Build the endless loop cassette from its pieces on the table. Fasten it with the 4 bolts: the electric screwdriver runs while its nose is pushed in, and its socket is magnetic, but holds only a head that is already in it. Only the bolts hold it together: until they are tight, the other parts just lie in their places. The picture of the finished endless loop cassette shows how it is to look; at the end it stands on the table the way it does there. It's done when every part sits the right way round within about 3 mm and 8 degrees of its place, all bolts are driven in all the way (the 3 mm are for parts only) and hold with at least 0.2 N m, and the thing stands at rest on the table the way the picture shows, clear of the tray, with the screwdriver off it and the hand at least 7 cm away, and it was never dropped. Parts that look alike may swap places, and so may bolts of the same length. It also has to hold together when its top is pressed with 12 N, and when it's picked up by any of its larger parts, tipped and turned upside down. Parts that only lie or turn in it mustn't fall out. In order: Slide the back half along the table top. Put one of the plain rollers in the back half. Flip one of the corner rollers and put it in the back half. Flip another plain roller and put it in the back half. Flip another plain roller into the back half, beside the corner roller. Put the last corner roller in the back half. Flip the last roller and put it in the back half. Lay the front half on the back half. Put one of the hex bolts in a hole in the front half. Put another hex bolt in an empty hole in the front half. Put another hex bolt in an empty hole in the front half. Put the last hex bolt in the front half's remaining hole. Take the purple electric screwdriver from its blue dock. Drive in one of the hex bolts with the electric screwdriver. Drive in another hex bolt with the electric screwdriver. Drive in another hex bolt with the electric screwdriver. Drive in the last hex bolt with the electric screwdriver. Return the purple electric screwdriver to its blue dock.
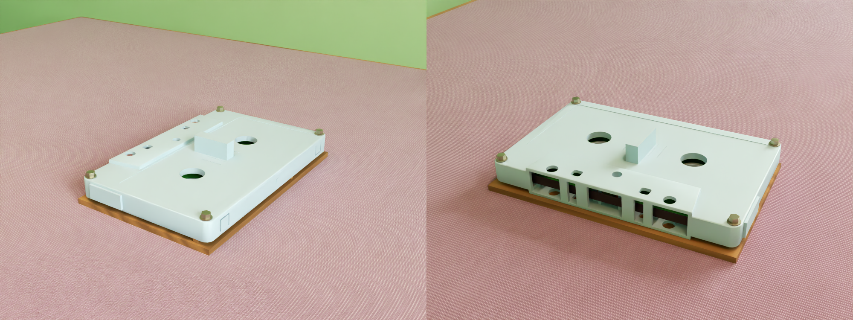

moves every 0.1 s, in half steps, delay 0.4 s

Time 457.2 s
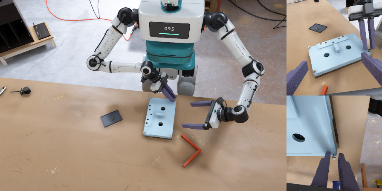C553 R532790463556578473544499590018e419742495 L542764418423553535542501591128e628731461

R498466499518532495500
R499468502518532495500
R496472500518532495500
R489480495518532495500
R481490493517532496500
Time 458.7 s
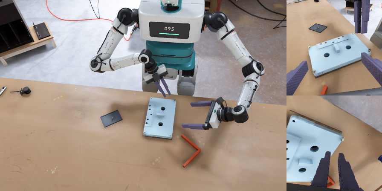C553 R519775458541585468591462516018e421746497 L542764418423553535542501591128e628731461

R468506491512534493500
R466502490512534493500
R467502493512534493500
R465504492512534493500
R466506490512534493500
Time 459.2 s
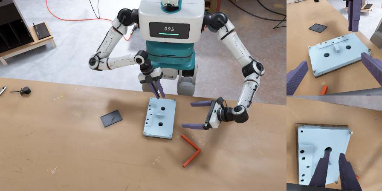C553 R510777455536587466588456481022e418747503 L542764418423553535542501591128e628732461

R466504490510536492500e497508519
R468504491510536492500
R468504491510534492500
R469504489509534494500
R469504489507536493500
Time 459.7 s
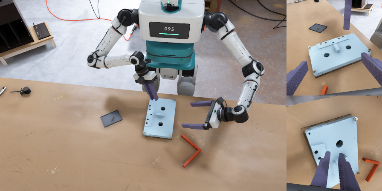C553 R500778452531588464573454449019e416748508 L542764418423553535542501591128e628732461

R468502491508536491500
R465502492508536491500
R468504491507536493504
R468504491507536493500
R466502490505536492500
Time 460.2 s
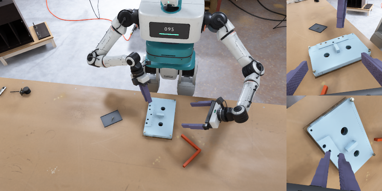C553 R491779450526589462548454425019e414749513 L542764418423553535542501591128e628732461

R466504490505534492497e501506520
R466504490505534492500
R466502490506536490500
R466502490505536492500
R467502488504536490500
